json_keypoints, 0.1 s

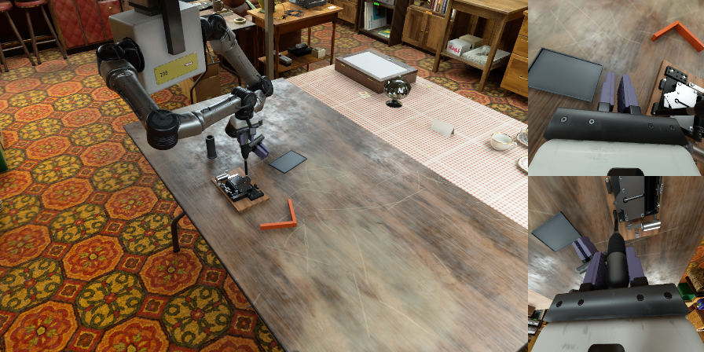R 430 25 208, -3 1 -100, -31 -95 0, 32. L 433 128 84, 89 8 -45, 9 -100 0, 10. Base. Camera 1413 -909 1083, -54 57 -62, 74 68 -2
{"right": {"points": [432.6, 24.0, 328.3, 437.6, 49.9, 208.4, 421.4, 0.3, 208.3]}, "left": {"points": [326.8, 118.1, 138.5, 434.7, 112.8, 84.3, 432.1, 142.3, 84.2]}, "base": [0.0, 0.0, 0.000]}

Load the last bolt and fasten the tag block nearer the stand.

{"right": {"points": [432.8, 24.0, 326.3, 432.6, 34.5, 206.4, 426.4, 15.5, 206.4]}, "left": {"points": [326.7, 118.0, 138.8, 434.7, 112.5, 84.5, 432.0, 142.2, 84.4]}, "base": [-0.1, 0.0, 0.000]}
